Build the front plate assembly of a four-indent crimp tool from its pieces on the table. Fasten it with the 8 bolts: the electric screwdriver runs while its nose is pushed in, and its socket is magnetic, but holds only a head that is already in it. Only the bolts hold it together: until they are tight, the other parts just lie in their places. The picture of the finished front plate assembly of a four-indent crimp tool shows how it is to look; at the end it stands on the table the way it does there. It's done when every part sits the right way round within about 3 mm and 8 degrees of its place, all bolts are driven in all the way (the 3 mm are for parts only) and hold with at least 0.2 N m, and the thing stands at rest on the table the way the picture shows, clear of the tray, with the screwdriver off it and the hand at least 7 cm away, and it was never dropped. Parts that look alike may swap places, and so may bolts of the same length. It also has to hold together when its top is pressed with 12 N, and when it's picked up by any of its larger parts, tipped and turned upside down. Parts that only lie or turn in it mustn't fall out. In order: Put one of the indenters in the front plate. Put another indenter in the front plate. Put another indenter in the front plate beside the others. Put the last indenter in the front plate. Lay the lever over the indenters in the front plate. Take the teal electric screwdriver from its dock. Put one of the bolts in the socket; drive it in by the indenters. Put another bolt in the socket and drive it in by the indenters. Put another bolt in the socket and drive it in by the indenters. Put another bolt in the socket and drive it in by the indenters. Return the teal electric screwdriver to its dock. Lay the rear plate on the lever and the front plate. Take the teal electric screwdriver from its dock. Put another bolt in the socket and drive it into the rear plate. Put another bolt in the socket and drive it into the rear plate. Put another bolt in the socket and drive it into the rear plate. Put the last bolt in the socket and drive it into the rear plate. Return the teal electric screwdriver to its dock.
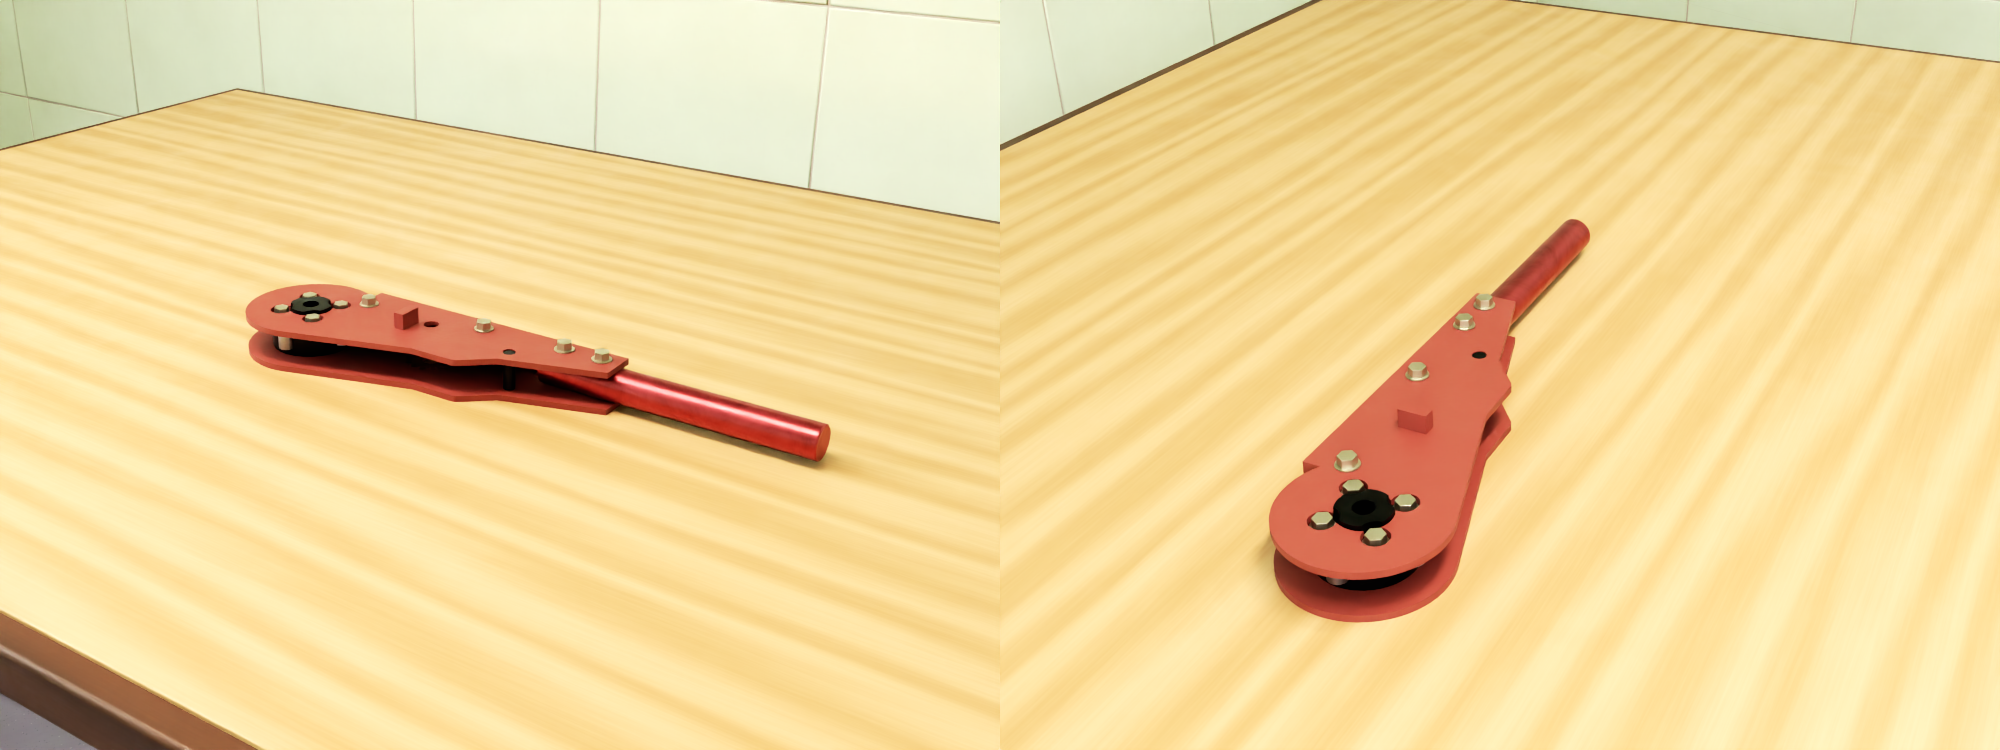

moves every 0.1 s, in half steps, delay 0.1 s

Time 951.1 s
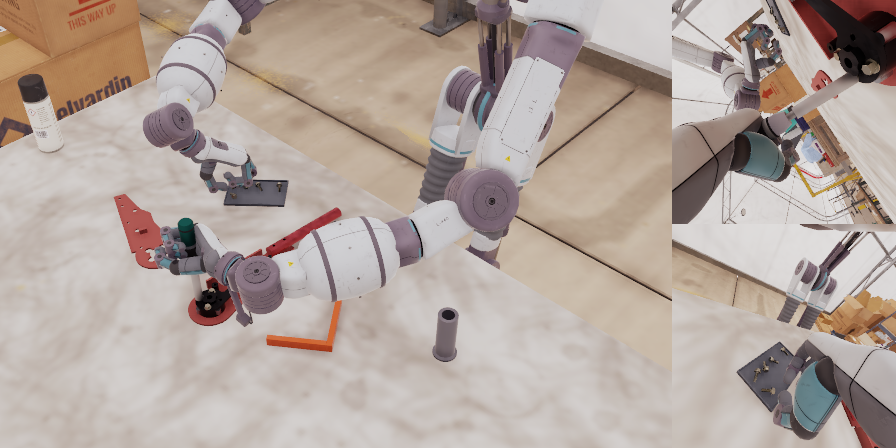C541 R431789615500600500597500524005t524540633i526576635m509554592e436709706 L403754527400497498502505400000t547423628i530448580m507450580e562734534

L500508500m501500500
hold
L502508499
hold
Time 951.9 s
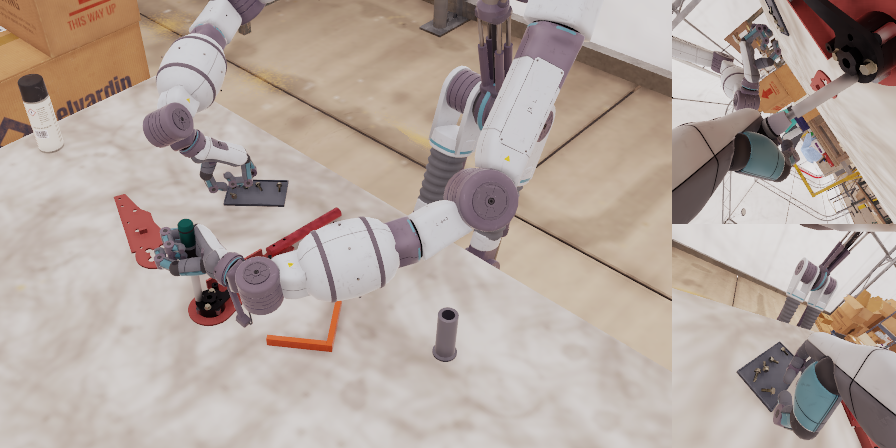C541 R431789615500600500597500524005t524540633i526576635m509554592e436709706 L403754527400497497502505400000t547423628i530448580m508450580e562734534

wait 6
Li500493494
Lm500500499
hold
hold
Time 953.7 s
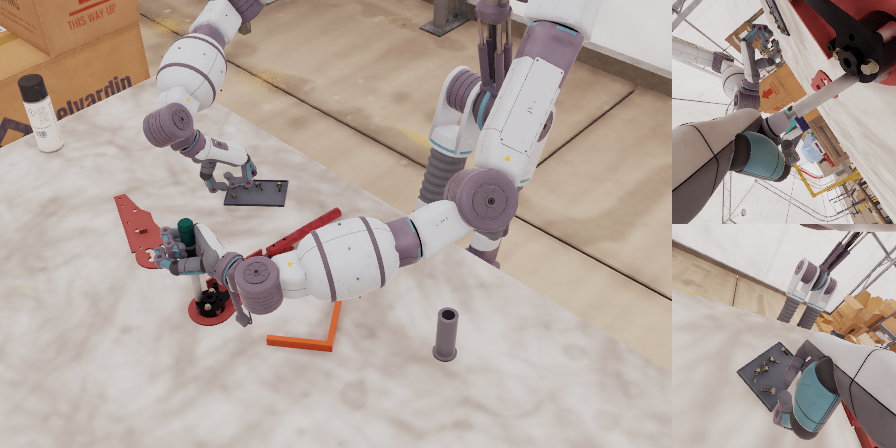C541 R431789615500600500597500524005t524540633i526576635m509554592e436709706 L403754527400497498502505400000t547423628i530448580m508450580e562734534

hold
L502506499
L502508499501500502500
L502510499500500504500
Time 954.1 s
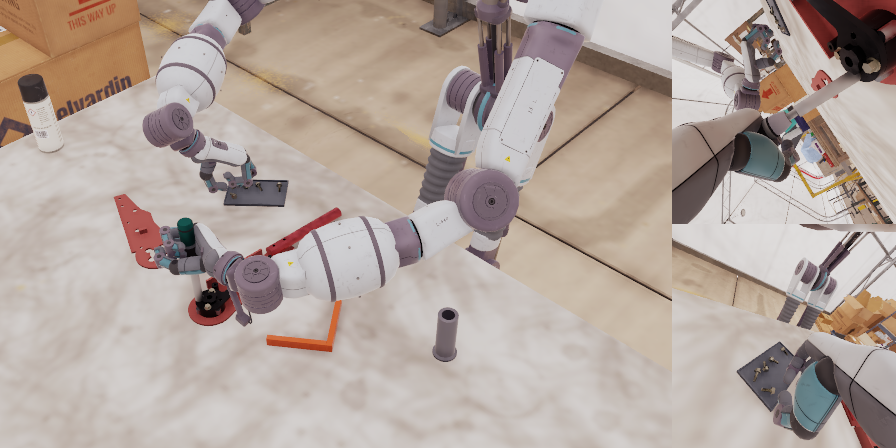C541 R431789615500600500597500524005t524540633i526576635m509554592e436709706 L403754527400497498502505400000t547423628i530448580m508450580e562734534

L500512500
R500502500
hold
L501510497
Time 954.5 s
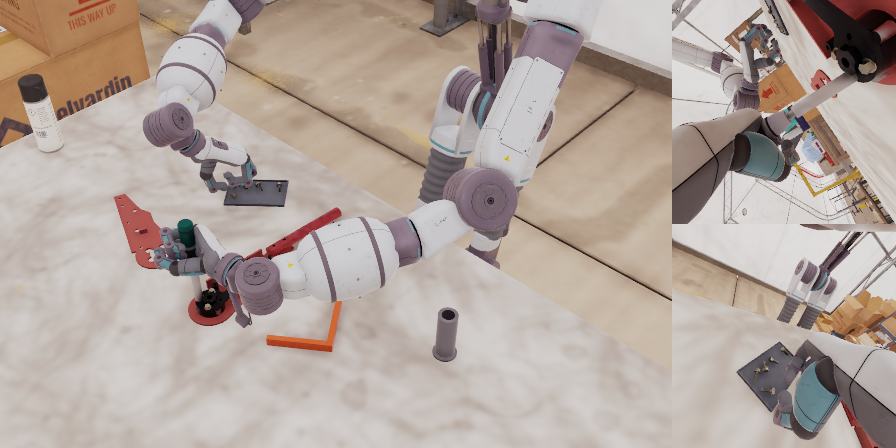C541 R431789615500600500597500524005t524540633i526576635m509554592e436709706 L403755527400497498502505400000t547423628i530448580m508450580e562734535

hold
hold
L502508499
hold
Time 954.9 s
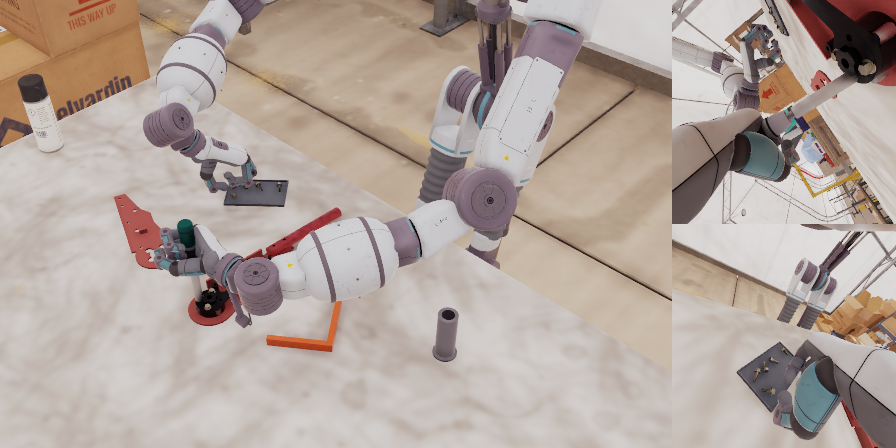C541 R431789615500600500597500524005t524540633i526576635m509554592e436709706 L403755527400497498502505400000t547423628i530448580m508450580e561734534

hold
hold
hold
hold
hold
hold
hold
hold
hold
hold
hold
hold
hold
hold
Lm500500499
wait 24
Li501492494
hold
hold
hold
hold
hold
hold
hold
hold
hold
hold
hold
hold
hold
Li501493494
hold
hold
hold
hold
hold
Lm501500499
hold
hold
hold
Lm500500499
hold
Lm499500499
hold
hold
hold
hold
hold
hold
Li502493494
hold
hold
hold
Li501493494
hold
hold
hold
hold
hold
hold
hold
hold
Lm501500499
hold
hold
Li500493494
hold
hold
R499504503 L501506497m499500499
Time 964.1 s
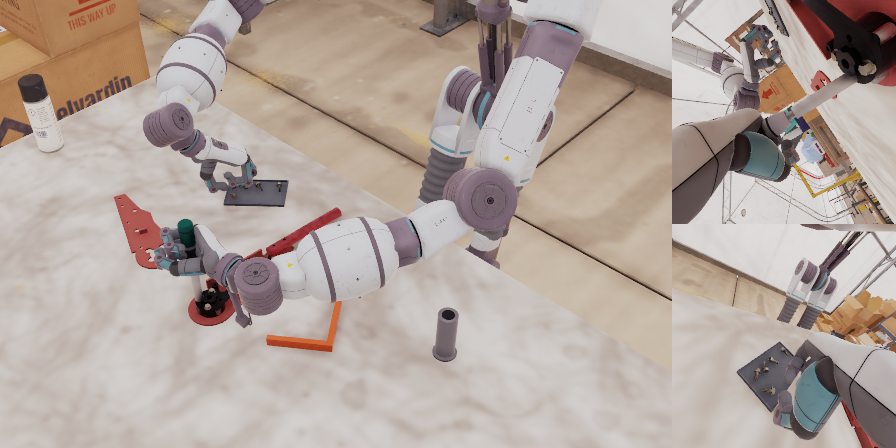C541 R431789615500600500597500524005t524540633i526576635m509554592e436709706 L403755527400497498502505400000t547423628i529448580m508450580e561734534

R497512510 L501500497
R497520516 L502496499
R499526520 L502490499i502493494
R500526517 L502482499
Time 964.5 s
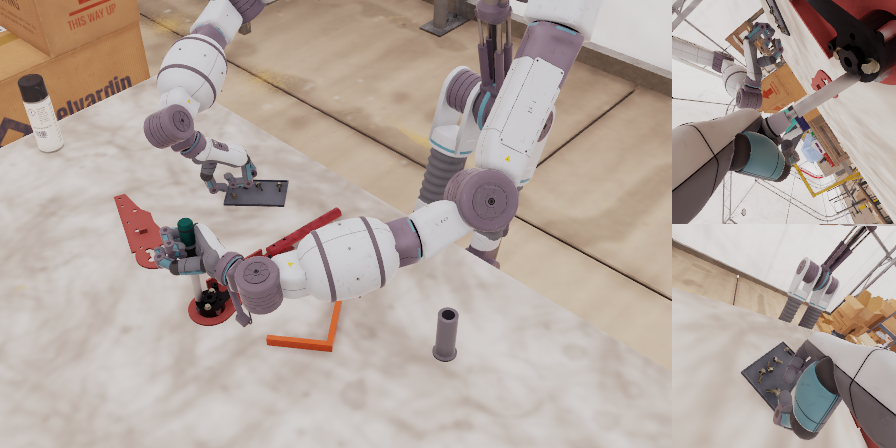C541 R431793618500600501597500524005t524540633i526576635m509554592e436710708 L403754527400497498502505400000t547423628i530448580m507450580e562734534

R500526511 L500470500
R500522506 L500464500
R501522504 L501472502
R503518503 L503486501
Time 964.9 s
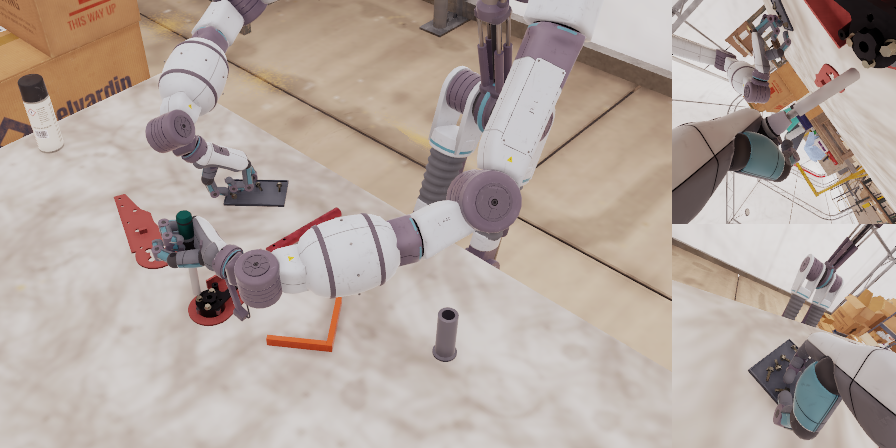C541 R431797619500600500597500524005t524540633i526576635m509554592e437711708 L403748527400495498502505400000t547423628i530448580m507450580e563734533

hold
hold
hold
Li500493494
Lm501500499
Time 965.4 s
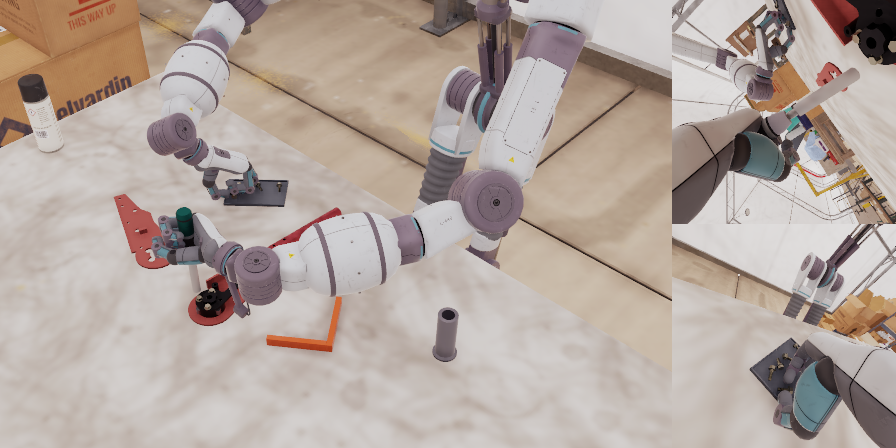C541 R431798619500600500597500524005t524540633i526576635m509554592e437711708 L403747527400495498502504400000t547423628i530448580m507450580e564733532

R500502500
hold
R500504500
R500506500
R502508499
R500500500 L500500500m499500499
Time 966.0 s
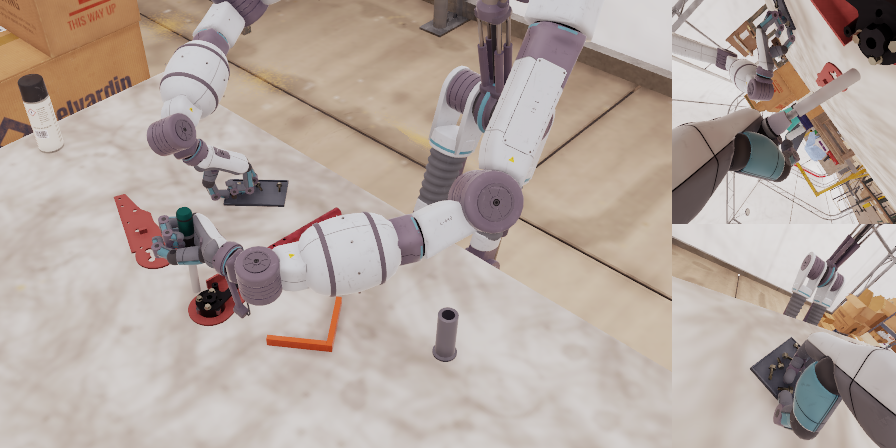C541 R431799619500600500597500524005t524541633i526576635m509554592e437711708 L403747527400495498502505400000t547423628i530448580m508450580e564733532

R503498501
hold
L500498500i501493493
hold
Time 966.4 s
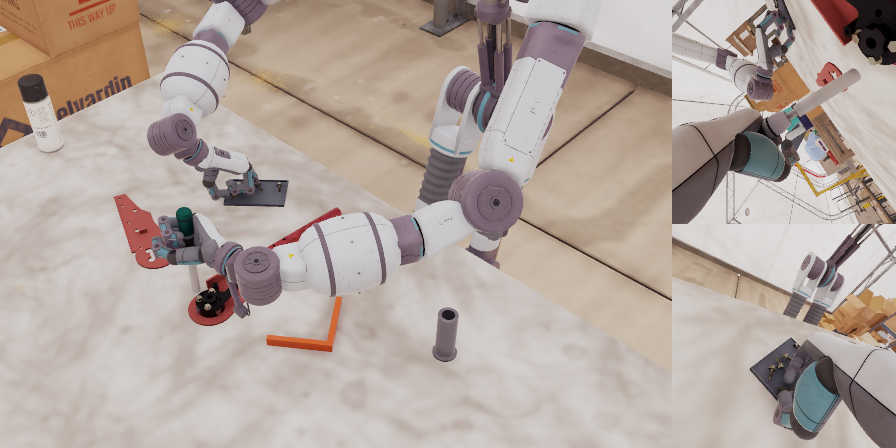C541 R431798619500600500597500524005t524540633i526576635m509554592e437711708 L403747527400495498502505400000t547423628i530448580m507450580e564733532

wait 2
Rt500501500i500499500
Rt500500499i500500501
Rt500502499i500498499m500500499 Li502493494
Rt501504498i501496498m500500496
Rt501505498i501495497 Lm501499499
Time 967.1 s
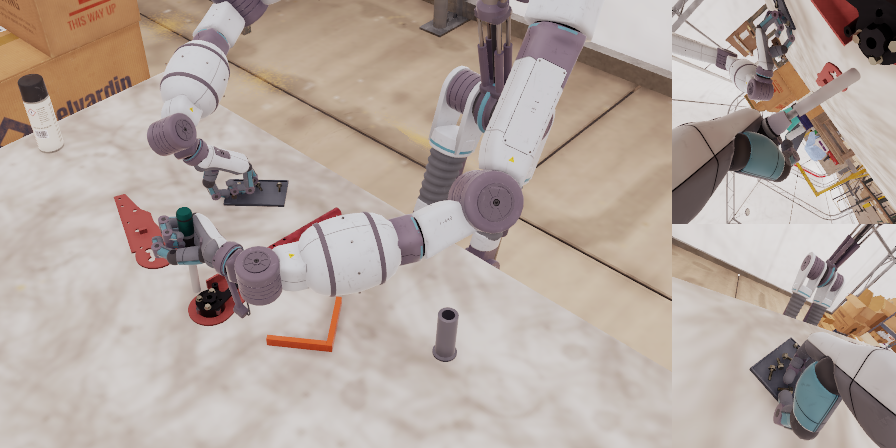C541 R431798619500600500597500524002t524542632i527574634m509554591e437711708 L403747527400495498502505400000t547423628i530448580m507450580e564733532

Rt500504499m500500496
Rt500503500i500498500m500500496
Rt500502500i500498500m500500496 Li500493494
R500502500t500502500m500500496
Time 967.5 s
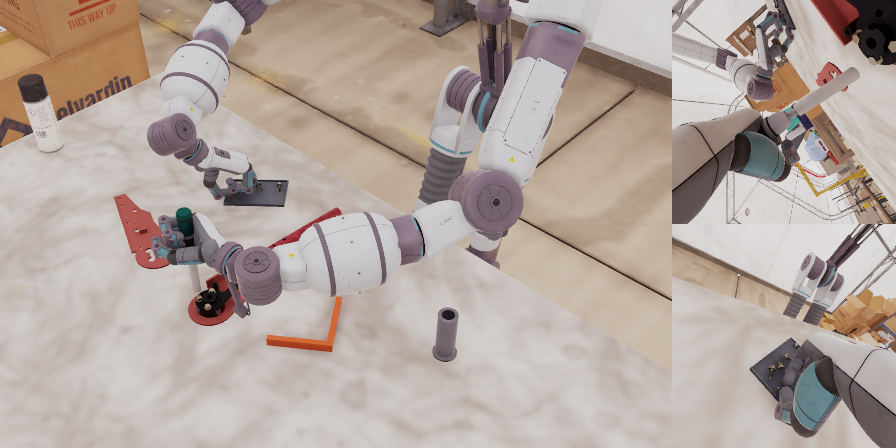C541 R431798619500600500597500524000t525546631i527571633m509555586e437711708 L403747527400495498502505400000t548423628i531448580m508450580e564733532

Rt499498502i499502502m499500507
Rt499499502i499502503 Lm499500499
Rt500499501i500501501
R500502500t500503499i500497499m500500501
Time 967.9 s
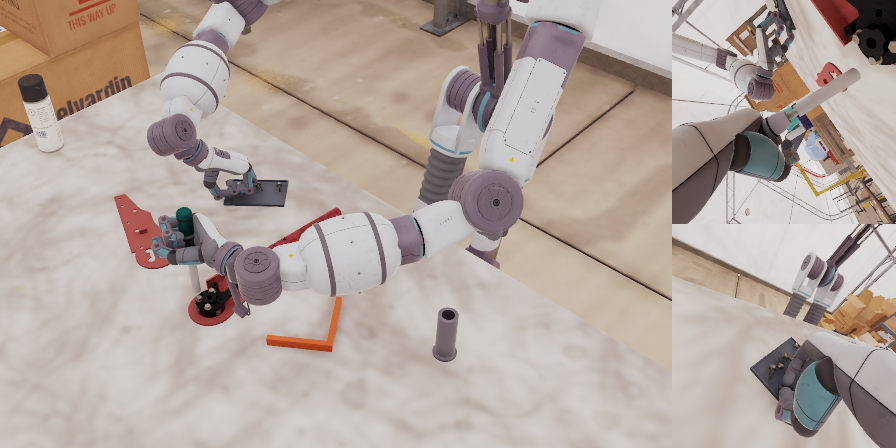C541 R431799619500600500597500524000t524545633i527572635m508554592e437712708 L403747527400495498502505400000t547423628i530448580m507450580e564734532

Rt501505498i501495498m501500496
Rt500503499i500497499
Rt500504499i500497499m500500496
R500502500t500503499m500500496
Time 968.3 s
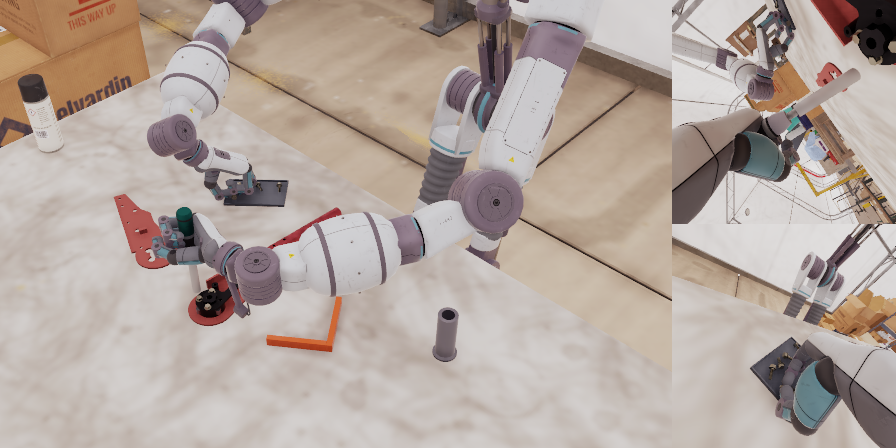C541 R431799619500600500597500524000t524549632i527569634m509554588e437712708 L403747527400495498502505400000t547423628i530448580m507450580e564734532

Ri501496499m500500496
Rt501503499i501496498m500500496
R501502502m500500496
Rt500504499m500500496
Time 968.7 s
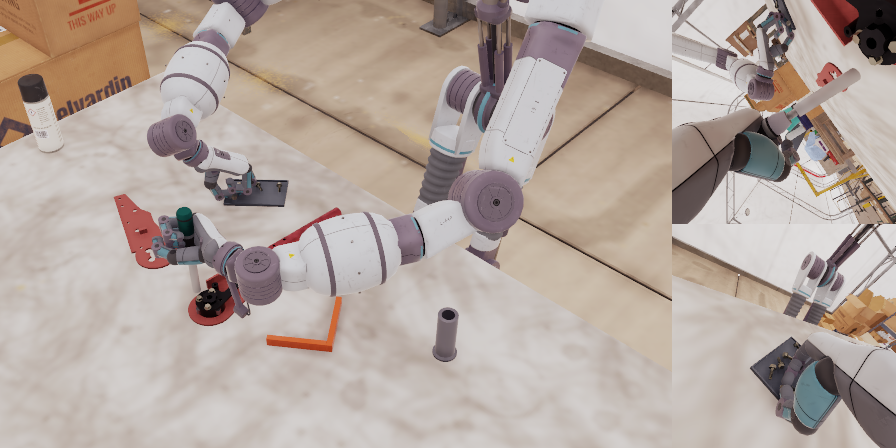C541 R431799619500600500597500524000t525549632i528569635m509554583e437712708 L403747527400495498502505400000t547423628i530448580m507450580e564733532

hold
Rm500501498 Lm501500499
Rm500501498
Ri501496498
Li501493494
hold
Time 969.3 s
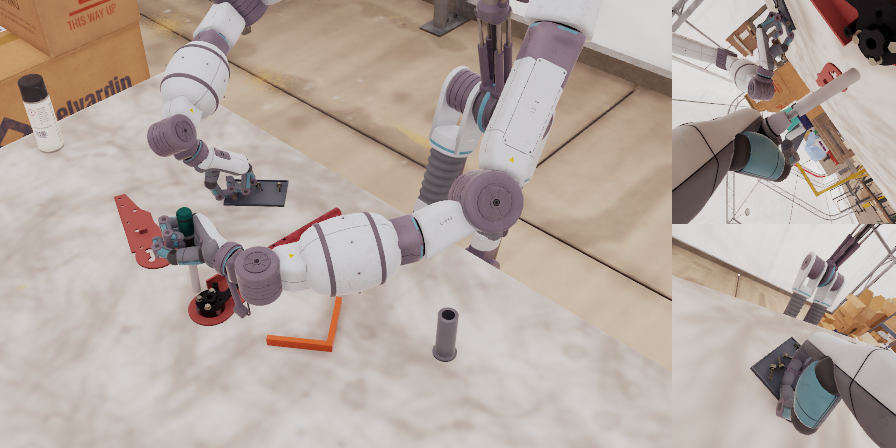C541 R431799619500600500597500524000t524549632i528569635m509555578e437712708 L403747527400495498502505400000t547423628i530448580m508450580e564734532

hold
hold
Lm499499499
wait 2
Rt501503499
R500500500t501504498i500495497
R500494500t502510495i502490494m500500502
R500486500t503516491i503484490
R500472500t503517491i503483490m500500501
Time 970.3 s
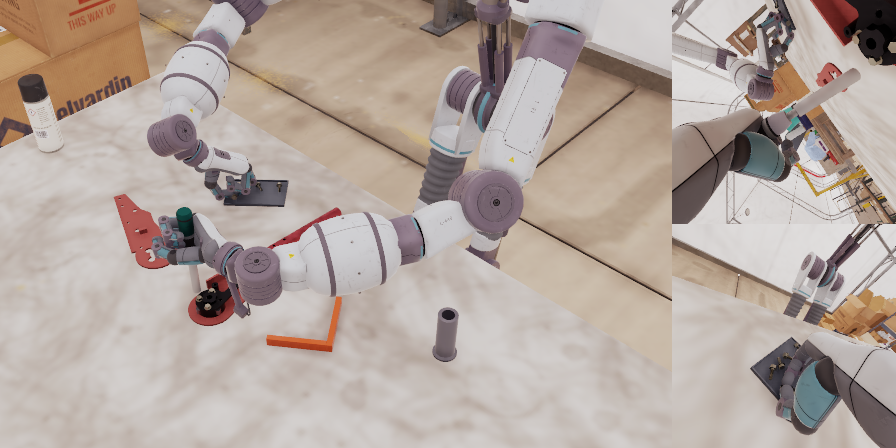C541 R431798619500600500597500524000t525549632i529569635m509555579e437711708 L403747527400495498502505400000t547423628i530448580m507450580e564734532

R501460502t503517490m500500499
R501446497496502500500t503517490 Lm501500500
R501436491489504500500i503483489
R502442482481508501500
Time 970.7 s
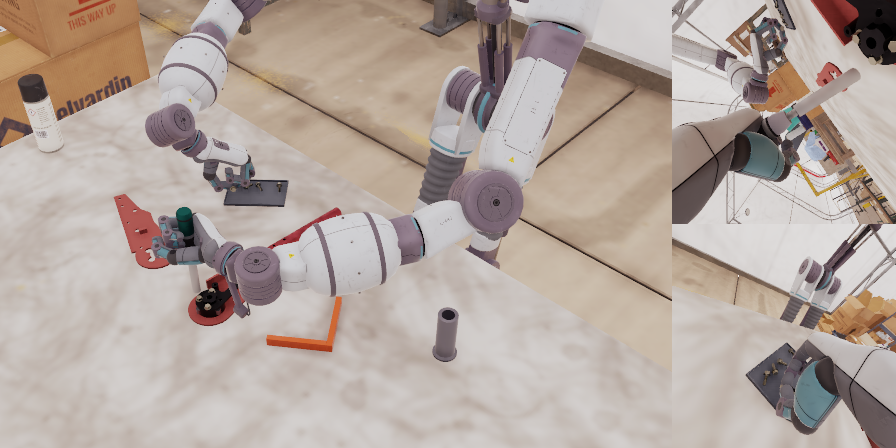C541 R431791619500600499597500523000t525550632i528569635m509555579e436708710 L403747527400495498502505400000t547423628i530448580m507450580e564733532

R503456475472512500500 Lm500500499
R506466472466514500500
R505468468462514502500
R505470468462516502500
